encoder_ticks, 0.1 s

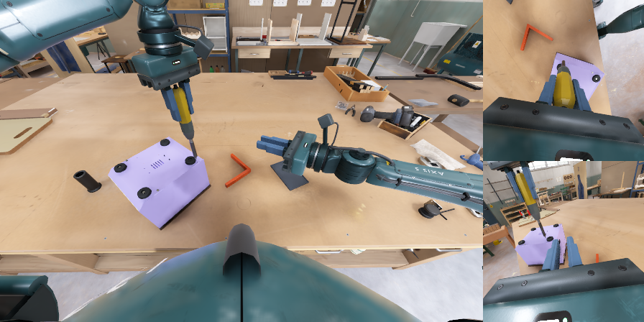R joints 67 63 -85 127 -17 -5 -91, 445 -58 270, 50 86 -11, 86 -51 1, 15. L joints 110 34 -86 93 107 -104 -63, 458 140 353, 0 0 -100, -83 56 0, 29. Torso joints 377. Base. Head 0 46. Camera 110 0 546, 69 0 -72, 0 -100 0
2806,2767,1082,3496,1856,1989,1013,15,3295,2434,1069,3102,3270,868,1332,29,377,0,0,2048,2049,2572

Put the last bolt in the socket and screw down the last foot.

3009,2819,941,3477,1929,2043,1039,15,3287,2447,1067,3073,3251,862,1288,0,377,0,0,2048,2049,2570
